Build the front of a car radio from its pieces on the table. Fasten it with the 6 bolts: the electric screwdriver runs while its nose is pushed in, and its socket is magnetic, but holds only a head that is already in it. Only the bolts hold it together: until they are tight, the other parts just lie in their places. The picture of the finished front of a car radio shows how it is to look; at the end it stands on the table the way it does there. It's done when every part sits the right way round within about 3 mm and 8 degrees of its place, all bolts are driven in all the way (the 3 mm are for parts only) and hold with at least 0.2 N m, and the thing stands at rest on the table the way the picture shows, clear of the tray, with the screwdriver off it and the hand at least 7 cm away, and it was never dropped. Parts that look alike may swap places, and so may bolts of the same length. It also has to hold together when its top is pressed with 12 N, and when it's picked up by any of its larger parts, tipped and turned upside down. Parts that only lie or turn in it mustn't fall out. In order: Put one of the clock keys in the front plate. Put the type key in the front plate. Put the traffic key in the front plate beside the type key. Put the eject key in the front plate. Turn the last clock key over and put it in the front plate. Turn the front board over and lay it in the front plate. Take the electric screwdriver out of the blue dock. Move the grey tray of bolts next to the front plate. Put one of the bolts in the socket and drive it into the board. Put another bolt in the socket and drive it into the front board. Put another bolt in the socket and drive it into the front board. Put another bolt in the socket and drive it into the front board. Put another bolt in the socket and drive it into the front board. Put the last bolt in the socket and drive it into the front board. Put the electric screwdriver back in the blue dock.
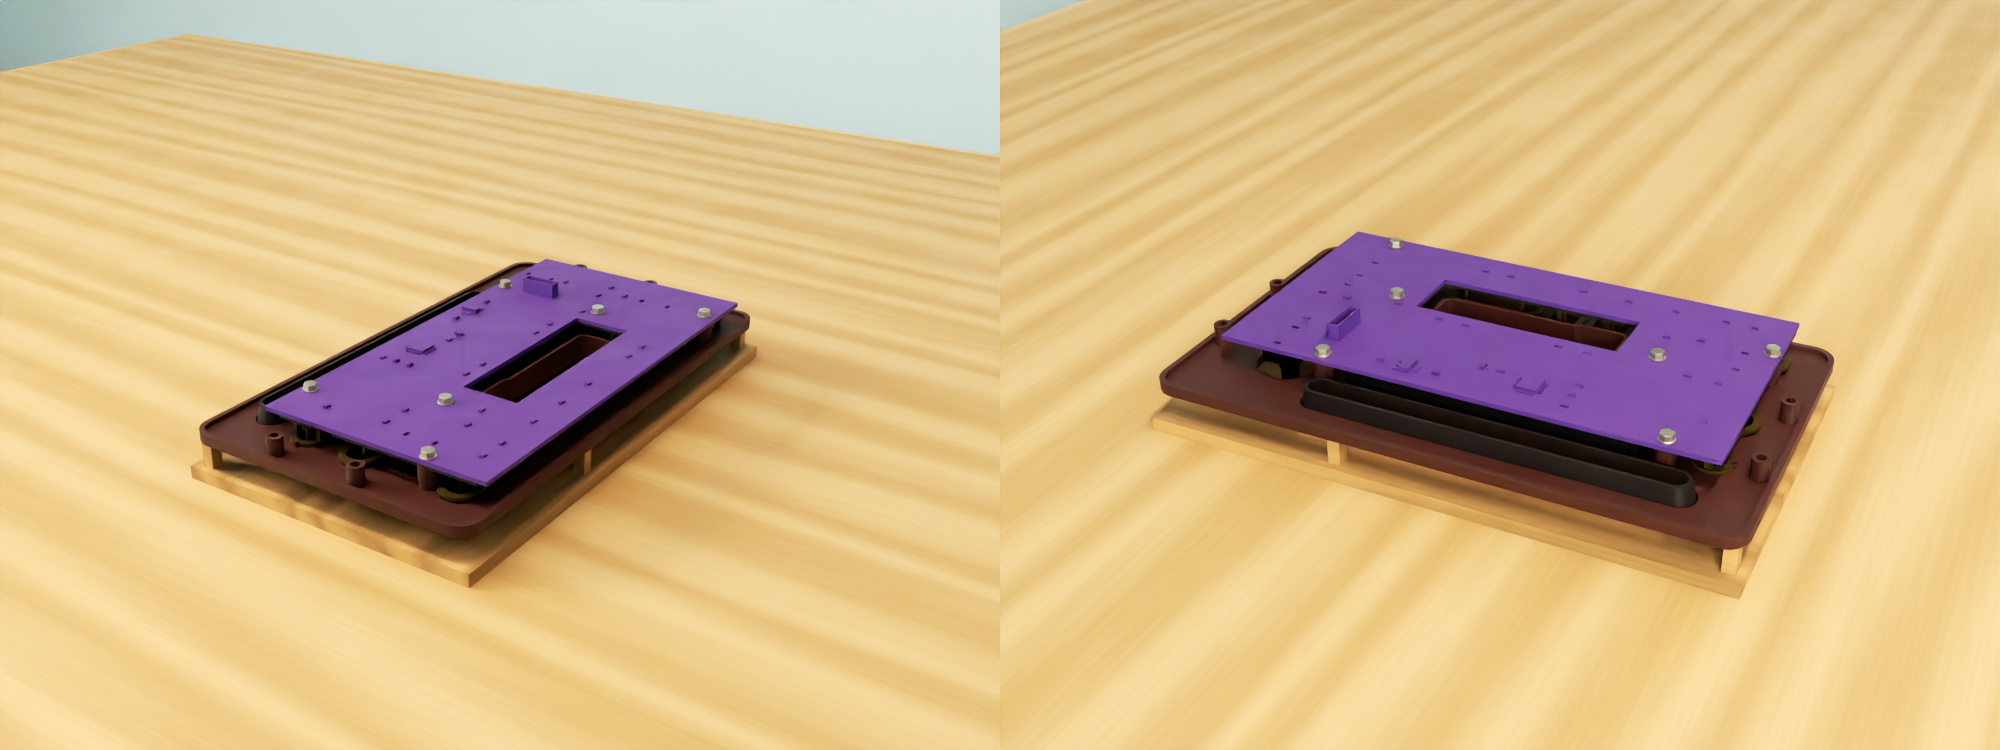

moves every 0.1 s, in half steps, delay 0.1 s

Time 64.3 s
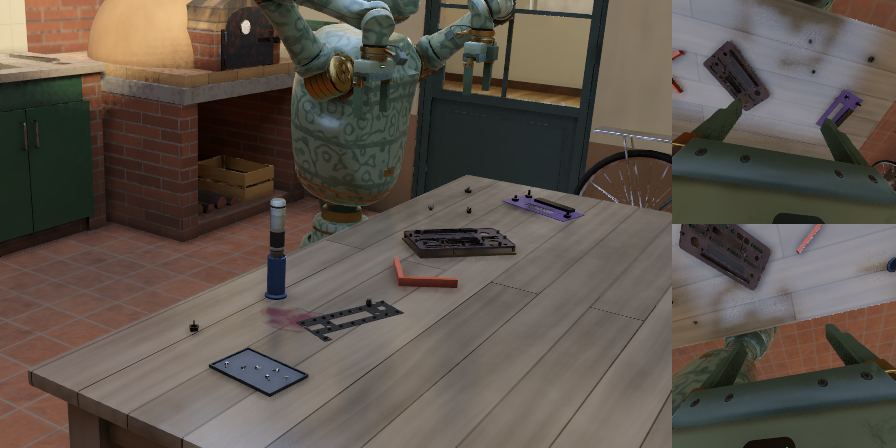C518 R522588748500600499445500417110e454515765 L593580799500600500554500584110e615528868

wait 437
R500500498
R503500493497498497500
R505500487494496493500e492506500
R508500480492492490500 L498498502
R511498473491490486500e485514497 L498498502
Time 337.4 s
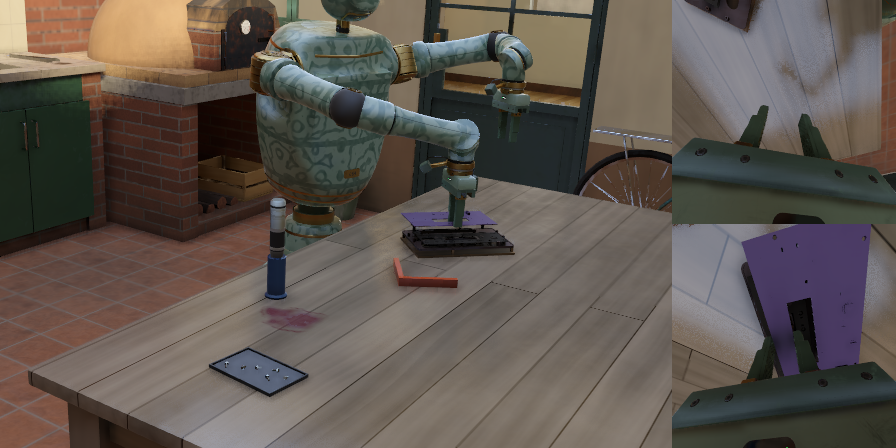C518 R578653743499600499479500598027e508582732 L620614815499600499460500592043e621557888

hold
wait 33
R500498500
R503498497
R511500494
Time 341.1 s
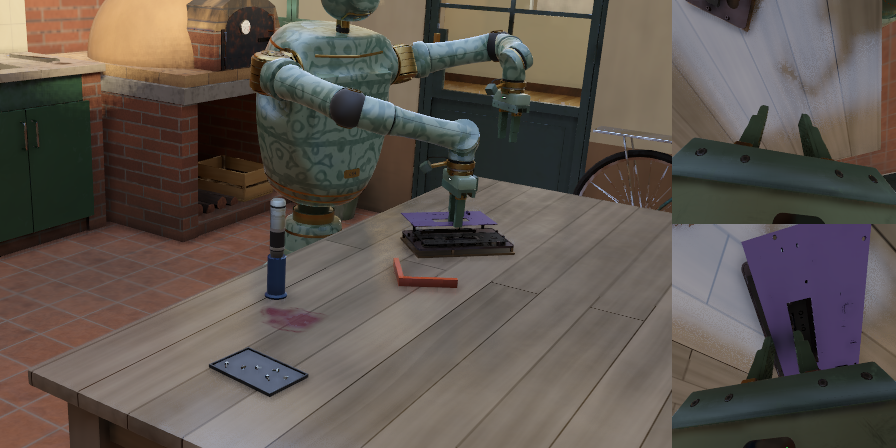C518 R578654743499600499479500598027e508582732 L620614815499600499460501592043e621557888

R518502490
R522504489
R522506487
R518510490
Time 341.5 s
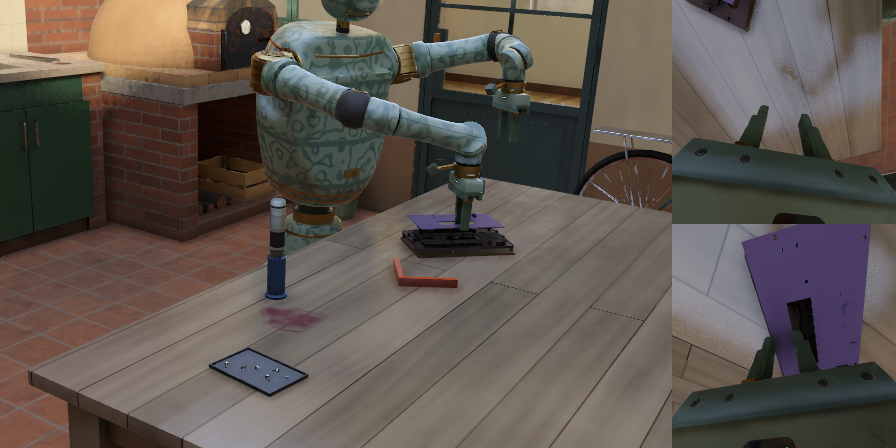C518 R583655740499600500479500598027e513583736 L620614815499600499460501592043e621557888

R513516493
R505518497
R502514498
R500510498
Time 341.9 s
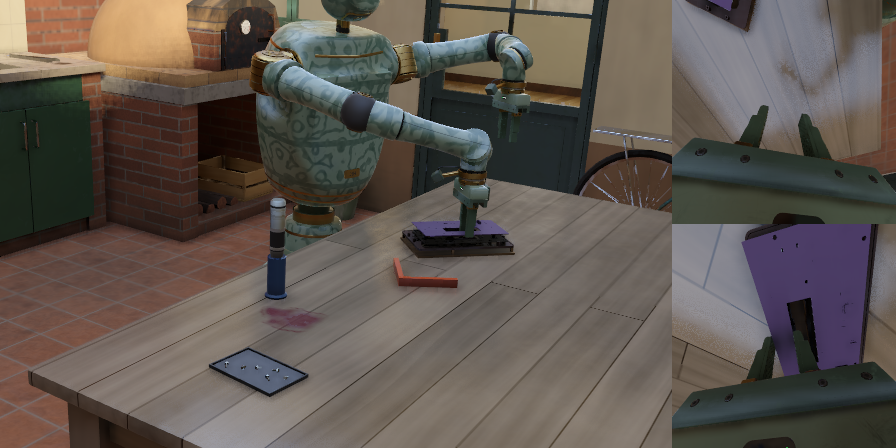C518 R585659739499600499479500598027e515586739 L620614815499600499460501592043e621557888

R498506500
R498504502
hold
hold
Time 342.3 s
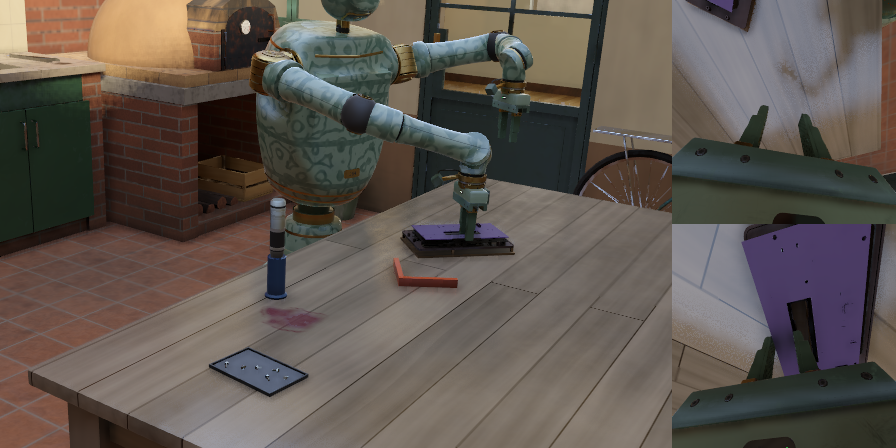C518 R585660739499600499479500598027e515587740 L620614815499600499460501592043e621557888

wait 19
R498498500502502500500
R498500502
hold
R500500500
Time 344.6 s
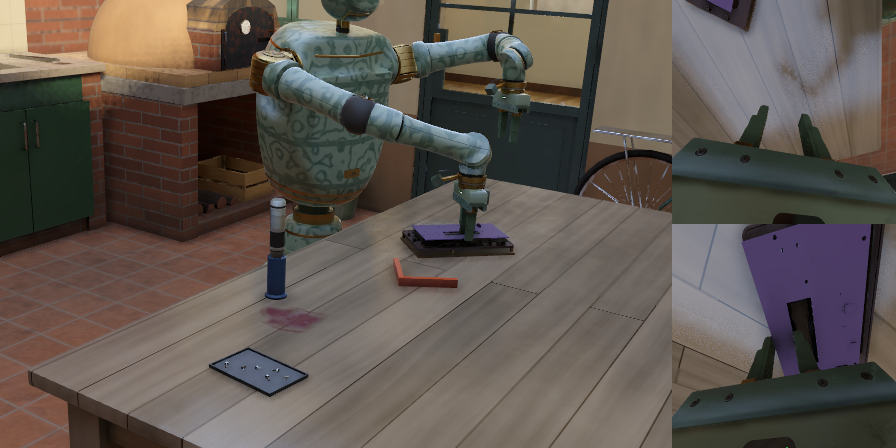C518 R585661739499600500480500598027e515587740 L620614815499600499460501592043e621557888

R500500500
R498500502
R498500502
hold
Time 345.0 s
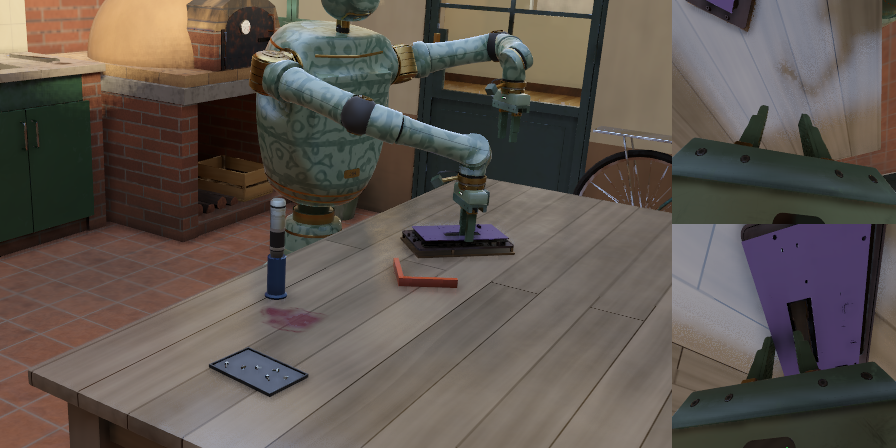C518 R585661739499600500480500598027e515587740 L620614815499600499460501592043e621557888

hold
R500498500
hold
R498498502
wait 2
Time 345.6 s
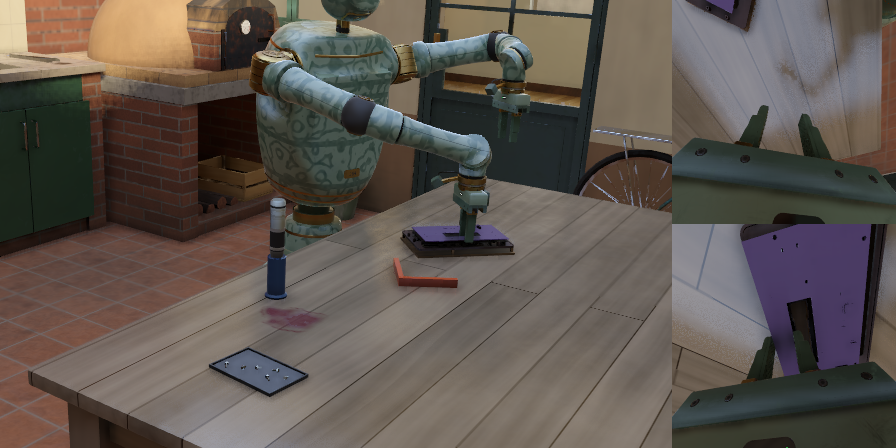C518 R585661739499600500480500598027e515588740 L620614815499600499460501592043e621557888

R500500500
hold
R500500500
R500500500
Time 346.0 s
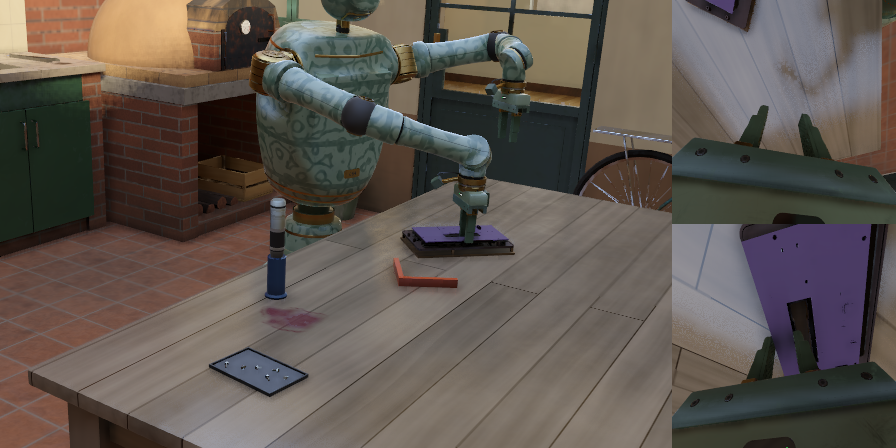C518 R585662739499600500479500598027e515588740 L620614815499600499460501592043e621557888

R500502500
hold
R498500502
R498500502
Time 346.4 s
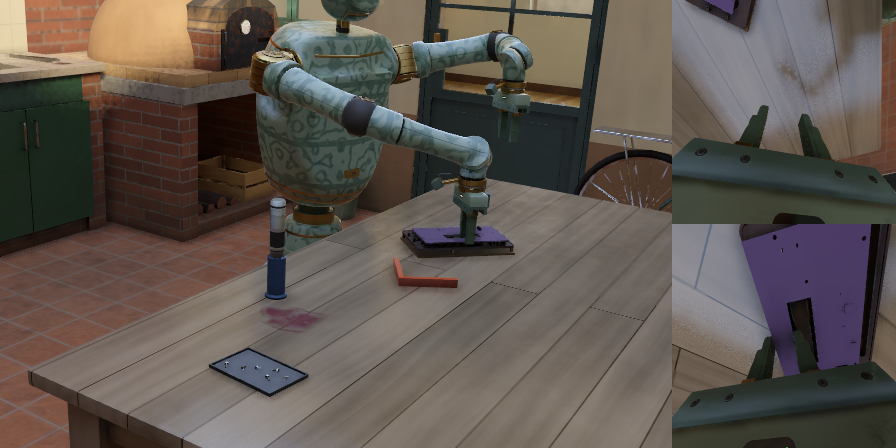C518 R585662739499600500479500598027e515588741 L620614815499600499460501592043e621557888

hold
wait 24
R498498500
R498498500500498500500
R498500500
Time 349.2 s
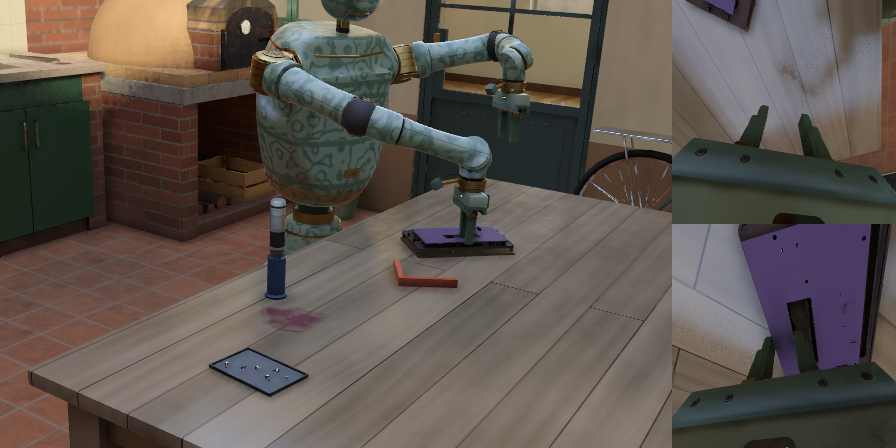C518 R585663739499600500479500598027e515588741 L620614815499600499460501592043e621557888

hold
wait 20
R498500500500500500514
R498500500500500500506
hold
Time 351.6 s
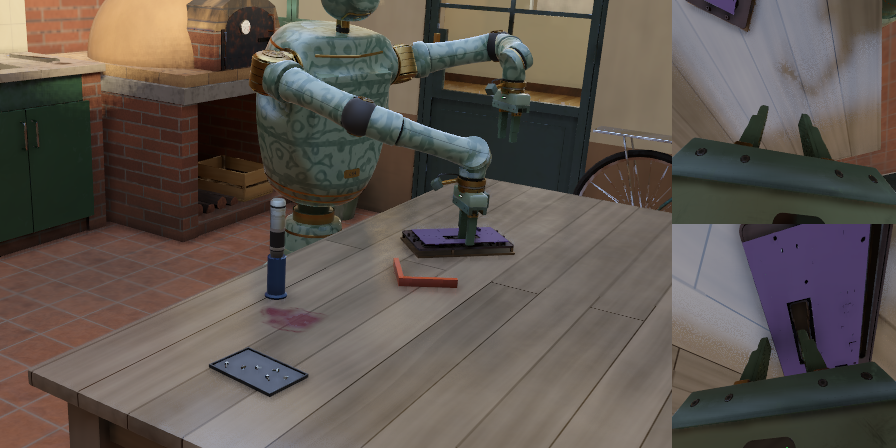C518 R585663739499600500479500598039e515588740 L620614815499600499460501592043e621557888

hold
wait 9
R498498500
hold
hold
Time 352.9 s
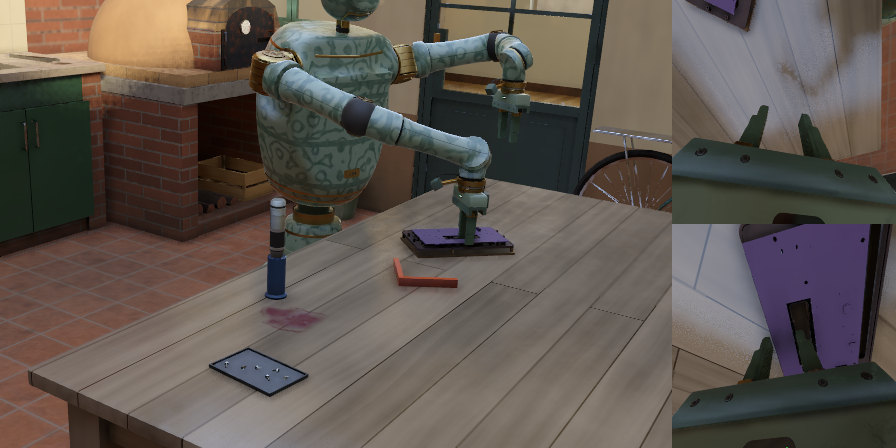C518 R585663739499600500479500598033e515588740 L620614815499600499460501592043e621557888

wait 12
R500494500
R500490500
R498474500
R498458500
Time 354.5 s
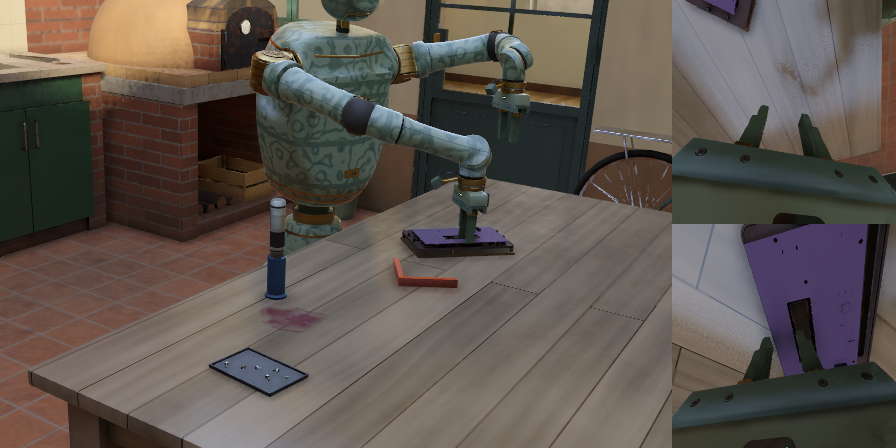C518 R585660739499600500479500598033e515587739 L620614815499600499460501592043e621557888

R500448500
R500448498500500500540
R498458500500500500540
R498472502500500500540
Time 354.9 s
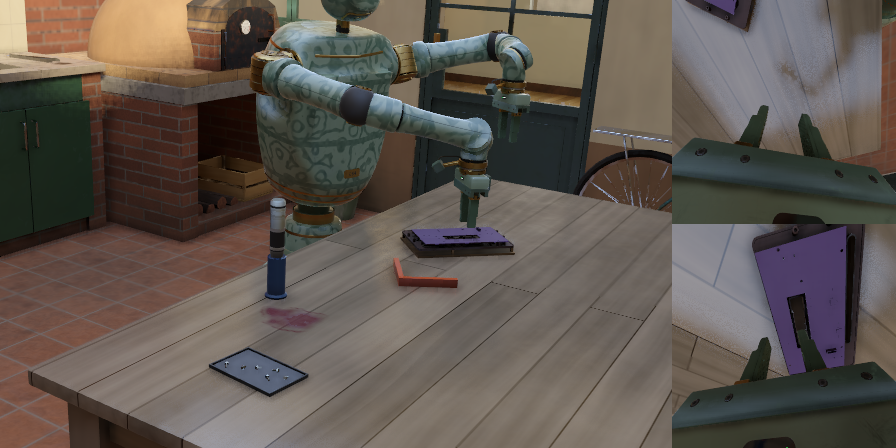C518 R585650739500600500479500598070e514580737 L620614815499600499460501592043e621557888

R498486500500500500510
hold
hold
hold
hold
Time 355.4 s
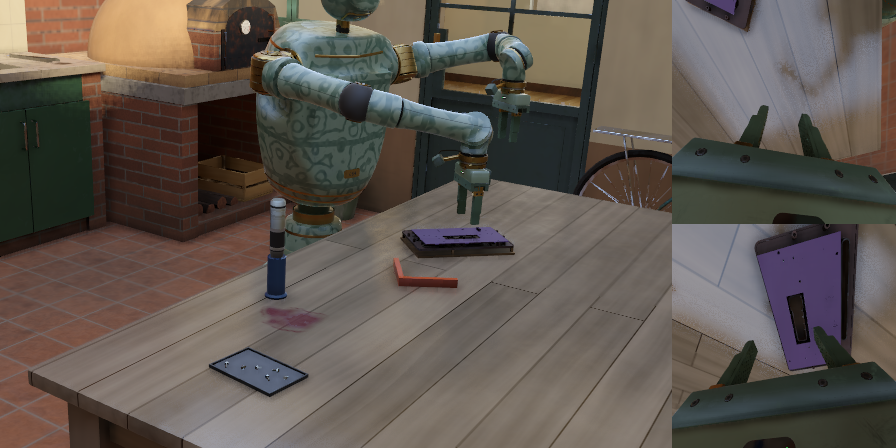C518 R585648739500600500479500598080e513579736 L620614815499600499460501592043e621557888

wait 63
R500496500
R500490502
R496482501500502500500
R486474493500508500500
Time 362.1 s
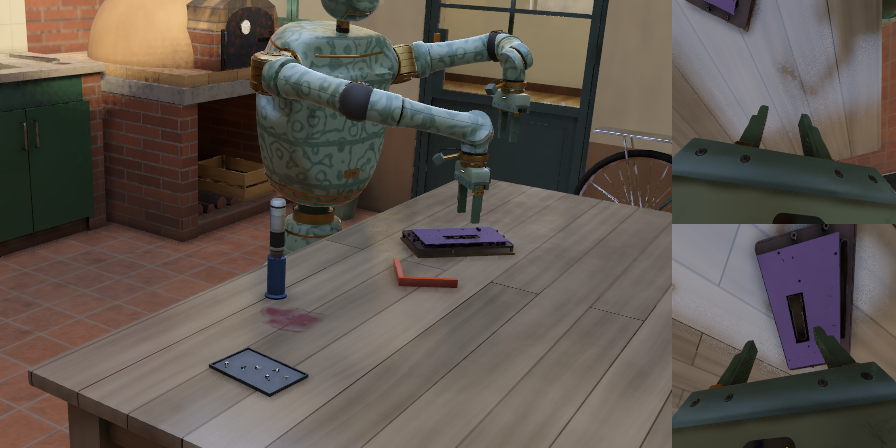C518 R585647739500600500479500598080e513579736 L620614815499600499460501592043e621557888

R471468482502516500500
R452466469502528500500
R435468457500538502492
R423472447500544502500
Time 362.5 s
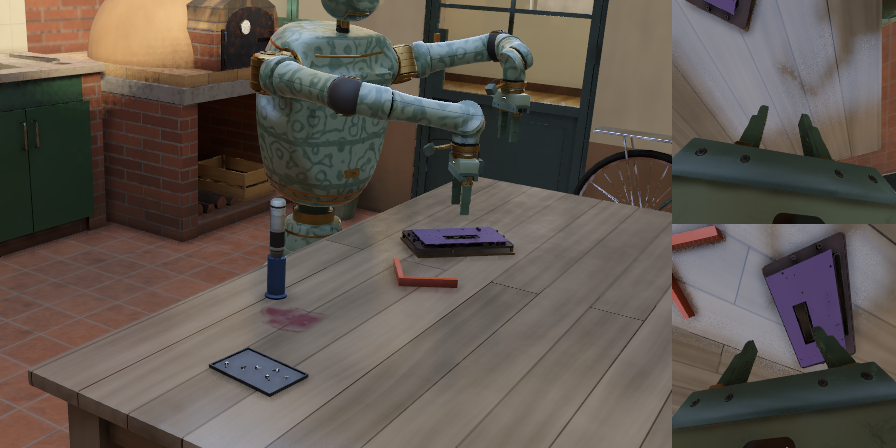C518 R575639732500600500499500600071e503574727 L620614815499600499460501592043e621557888

R415474441500550500492
R415474441500552500500
R416474443500550502493
R416474443500550502500
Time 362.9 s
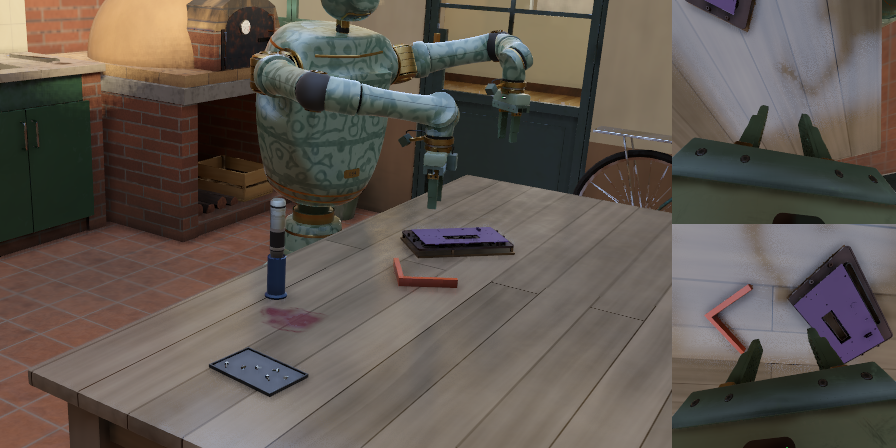C518 R559634720500600500533500594056e489571719 L620614815499600499460501592043e621557888

R414474443500552502500
R414476441500552502500
R413478439500550502500
R415474441500550502500
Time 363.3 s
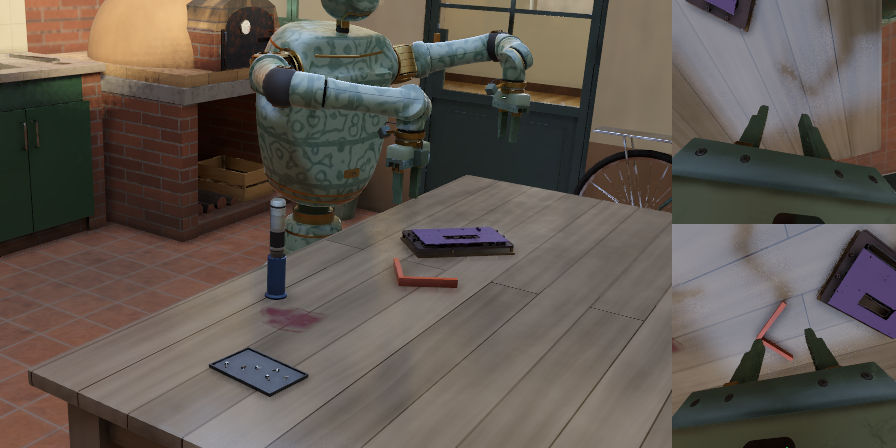C518 R541629707500600500566500575056e470569714 L620614815499600499460501592043e621557888

R418472444500550500500
R416472444500550500500
R416474444500550502500
R418474444500552502500
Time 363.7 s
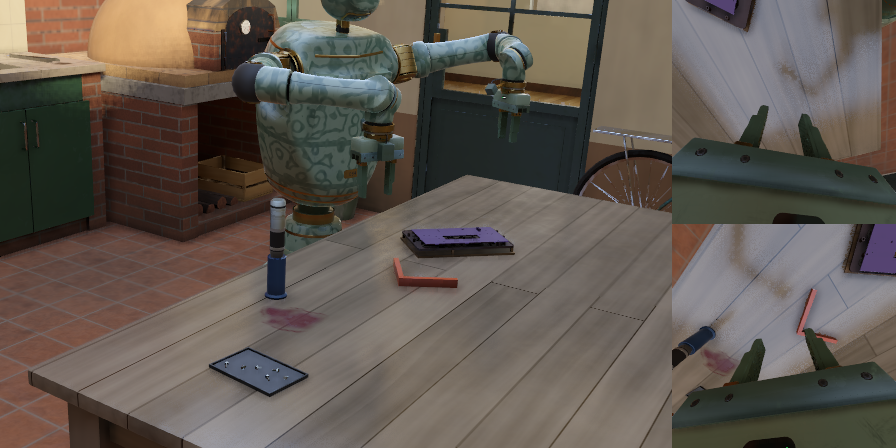C518 R520622692501600501592499540056e450566713 L620614815499600499460501592043e621557888

R418474442500550502500
R417474440500550502500
R415474441500550500500
R414474441498550500500
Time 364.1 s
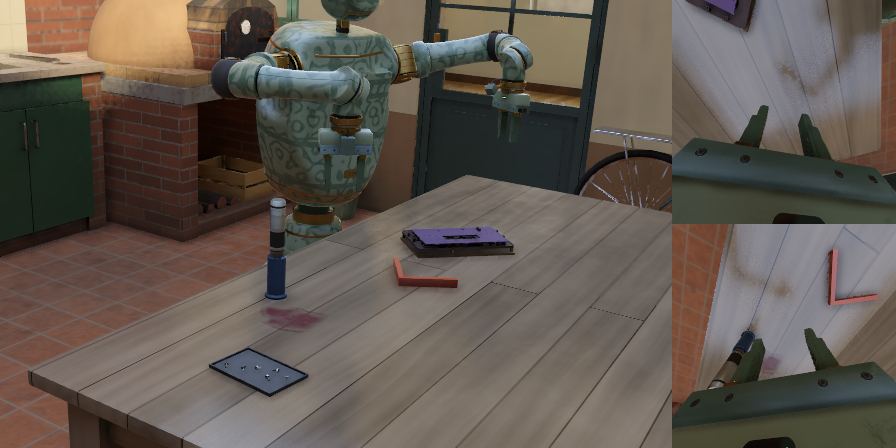C518 R502617678501600501600499501056e439565715 L620614815499600499460501592043e621557888

R412474443498550502500
R414472445500550502500
R419472446500548502500
R428478452500544500500
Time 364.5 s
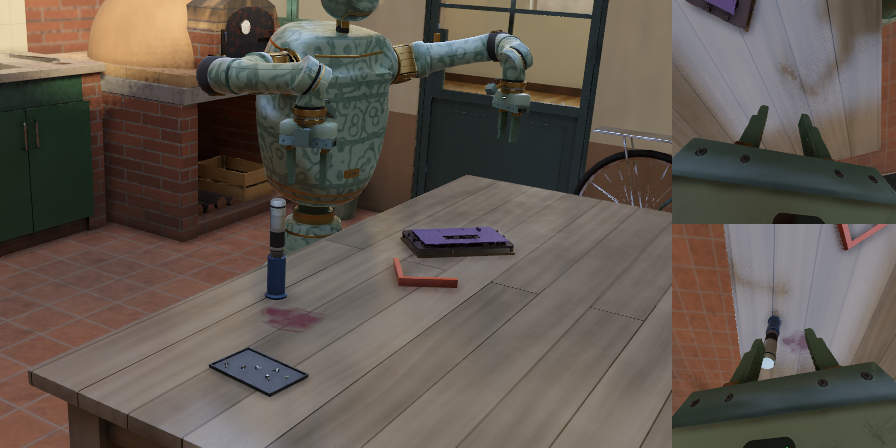C518 R485611667501600501594499467056e433564717 L620614815499600499460501592043e621557888

R442482459498536500500
R461488472498524502500
R478494484498514502500
R490498494
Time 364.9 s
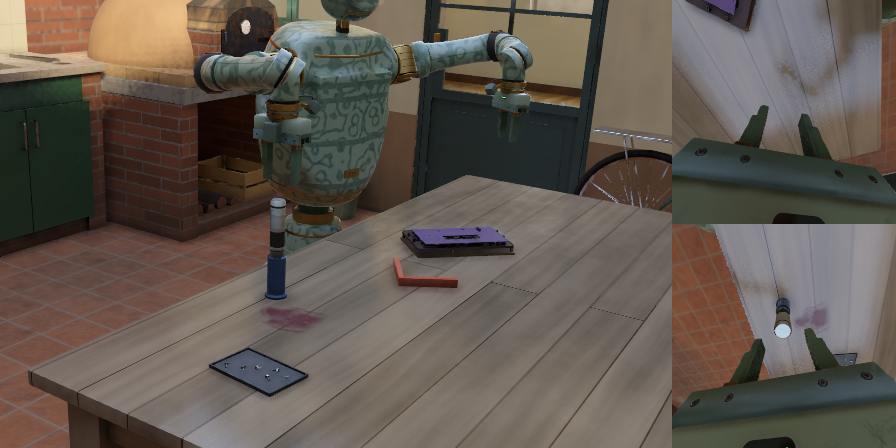C518 R474608659501600500584500446056e432563718 L620614815499600499460501592043e621557888

R498498498
hold
hold
hold
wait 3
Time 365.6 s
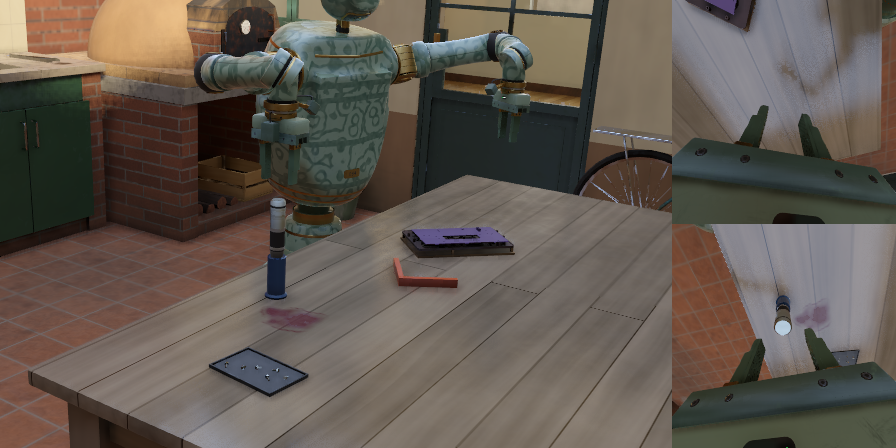C518 R473608658500600500583500445056e432563717 L620614815499600499460501592043e621557888

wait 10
R498502502
R498510502
R498524502
R498540502500502500500
R498556502
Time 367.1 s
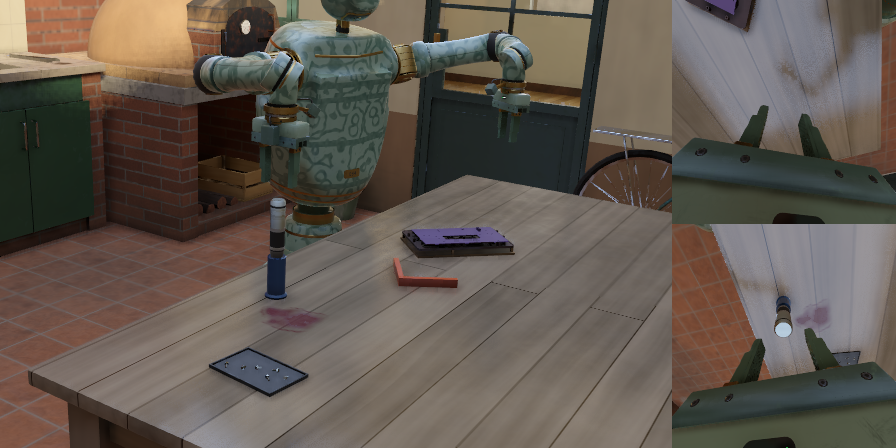C518 R473611658500600500583500445056e431564718 L620614815499600499460501592043e621557888

R500566502
R500568502
R498566500
R498558500
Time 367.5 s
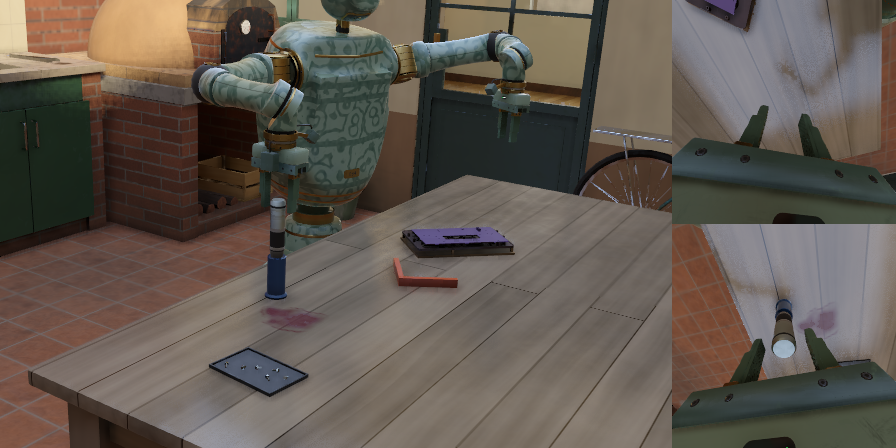C518 R473625659500600500583500444056e430570718 L620614815499600499460501592043e621557888

R498546502
R500532502
R500518500
hold
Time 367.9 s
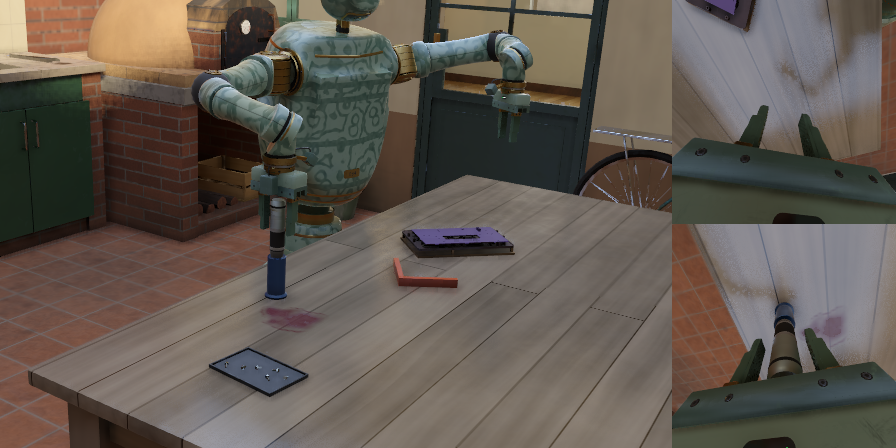C518 R473636659500600500583500444056e431574717 L620614815499600499460501592043e621557888

R500500500
hold
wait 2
R498500502500500500460
R498500502500500500460
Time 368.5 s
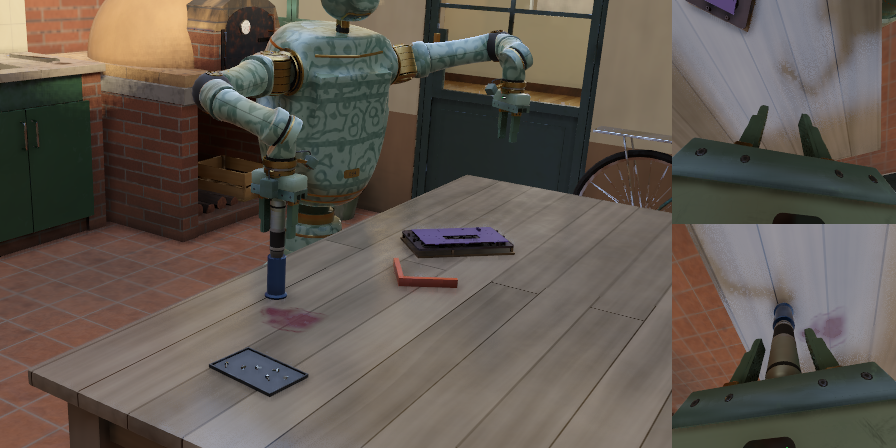C518 R473637659500600500583500444045e431574717 L620614815499600499460501592043e621557888

R500498500500500500460
R500498500500500500490
R500498500500500500490
R500498500500500500490
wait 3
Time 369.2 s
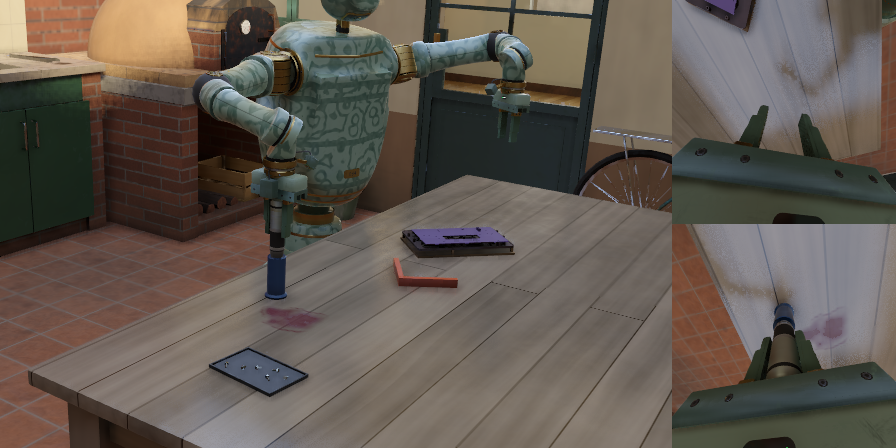C518 R473637659500600500583500444031e431574717 L620614815499600499460501592043e621557888

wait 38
R500496500
R500490500
R500474500
R500456502
R501436504
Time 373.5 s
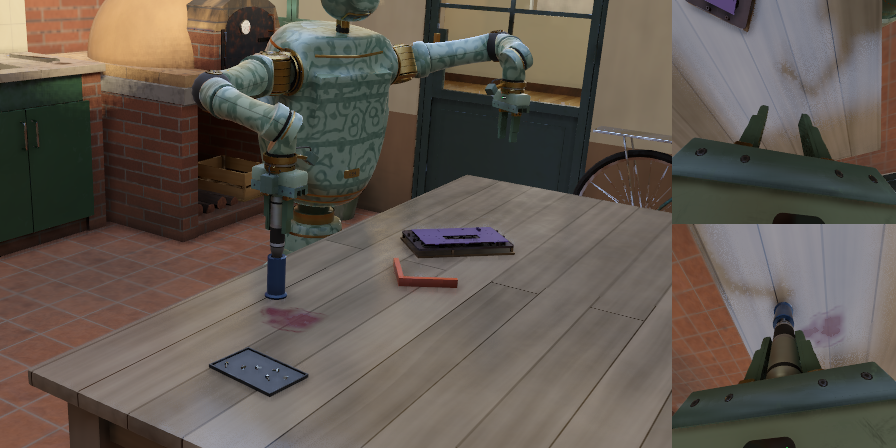C518 R473632659500600500583500444031e430573717 L620614815499600499460500592043e621557888

R498420502
R498416500
R500422500
R500440500
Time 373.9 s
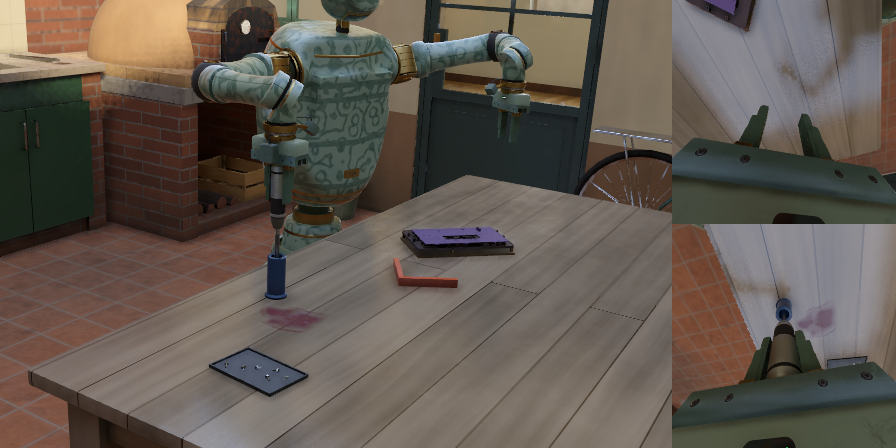C518 R473615659500600500583500444031e431567718 L620614815499600499460501592043e621557888

R500462500
R498480500
R498492500
hold
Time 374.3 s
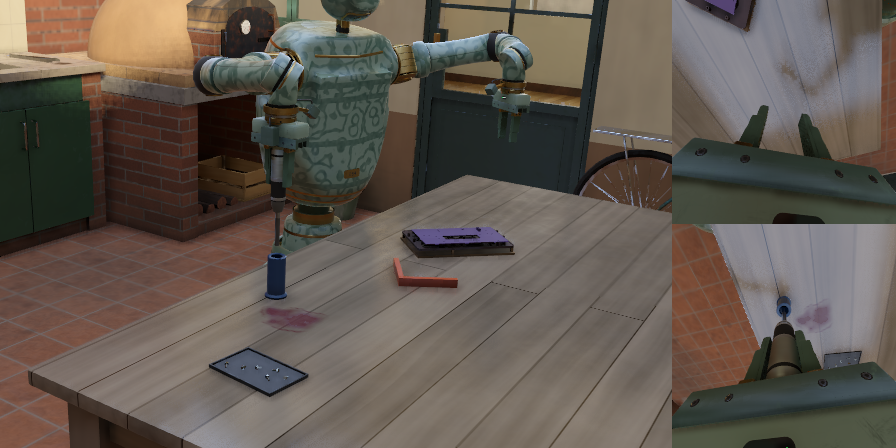C518 R473610659500600500583500444031e431565718 L620614815499600499460500592043e621557888

R500496502
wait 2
B501497499
B503488498
B507476495
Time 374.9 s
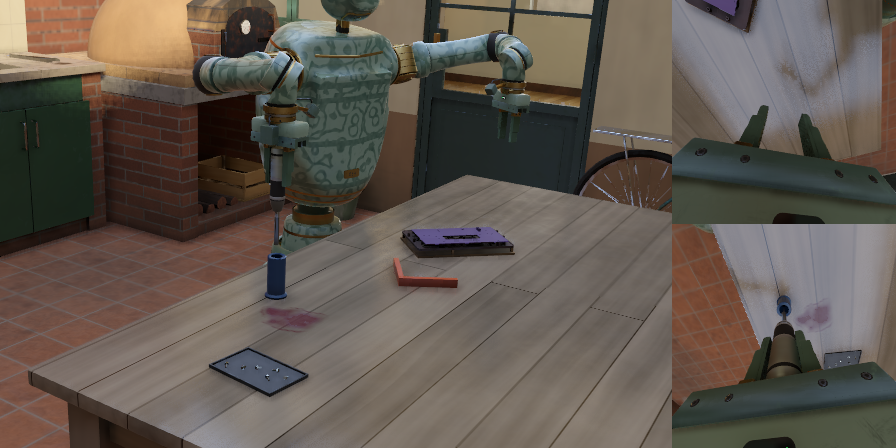C518 R472609657500600500583500444031e430565716 L619614814499600499460501592043e620557886

B511464492
B513455491
B515447490
B516443488
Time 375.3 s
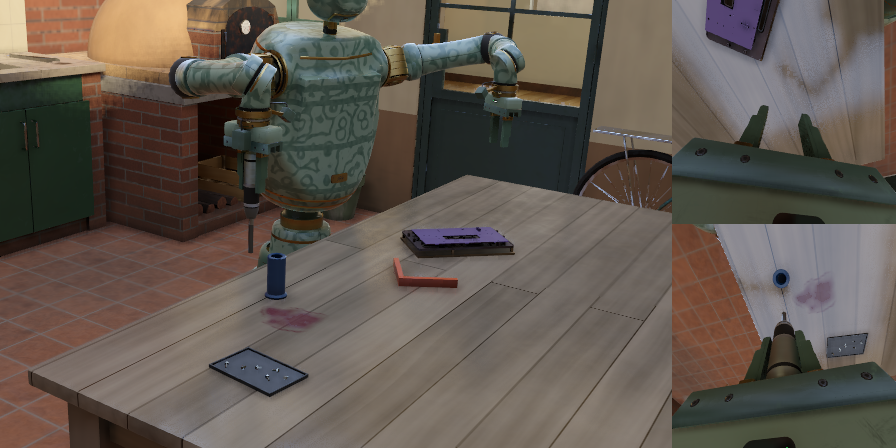C518 R456610640500600500581500442031e416565700 L607614792499600499463501593043e611557865

B516443488
B516444489
B515448490
B513457491
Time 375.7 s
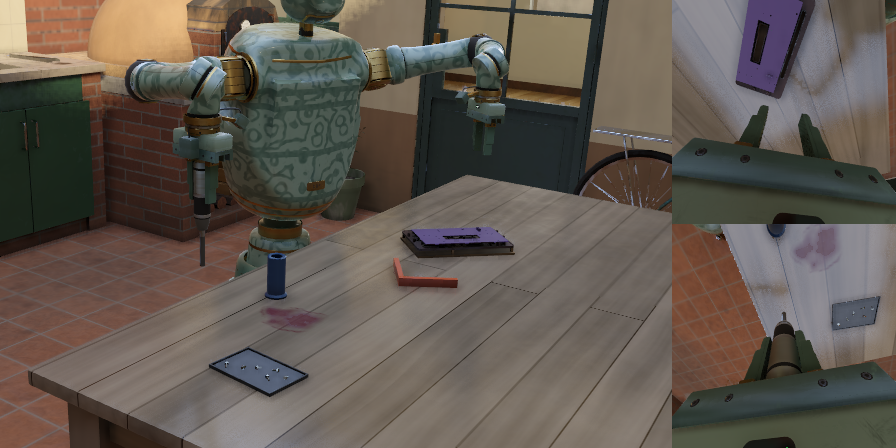C518 R435610619500600500579500439031e397565681 L591614766500600499466500594043e598557839

B510467493
L503500505500500500500 B506478495
B503490498
B503492498
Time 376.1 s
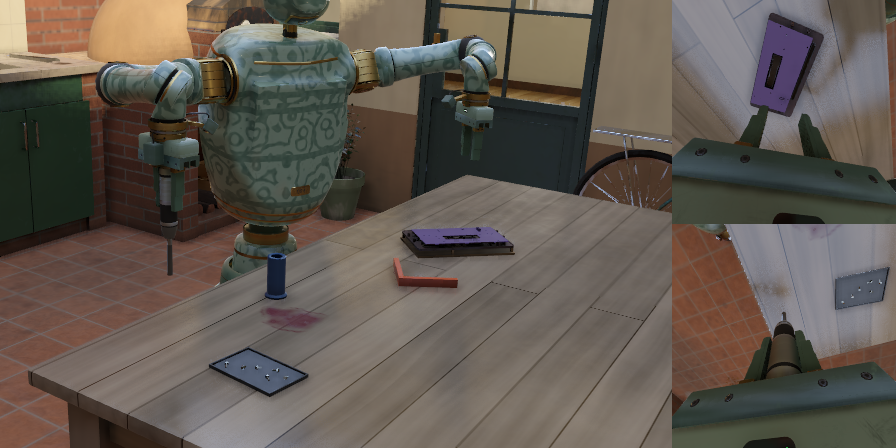C518 R426610611500600500578500438031e389565673 L585613755500600500468500595043e592557828

B506483496
B511471494
B515460492
B518452490
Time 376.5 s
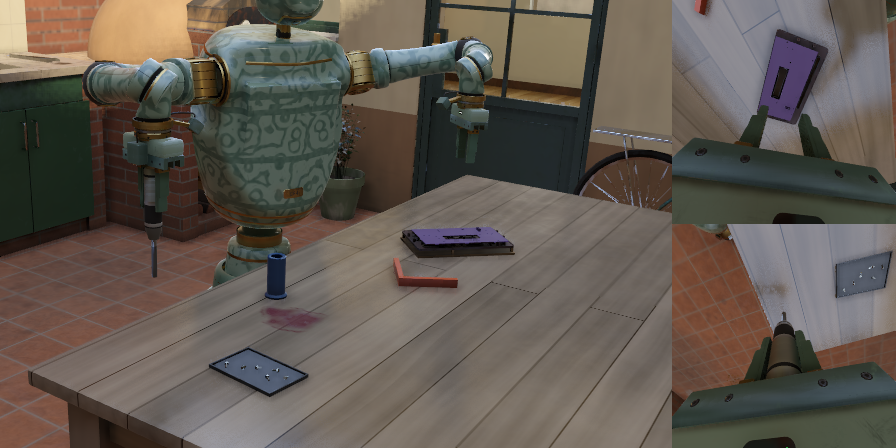C518 R416610600500600500577500436031e380565663 L577614742499600499469500595043e586557814

B520447489
B521444488
B520444488
B519446488
